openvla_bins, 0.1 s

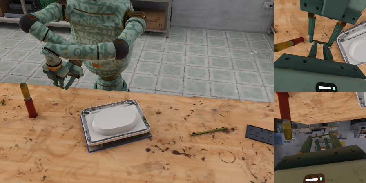R -379 -32 1273, -39 82 -42, 92 35 -19, 56. L -381 -38 1251, -8 62 78, 92 35 -18, 20. Base. Camera 937, 0 -80 -60

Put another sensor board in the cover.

128 128 128 128 128 128 121 127 129 129 128 128 128 47 128 128 128
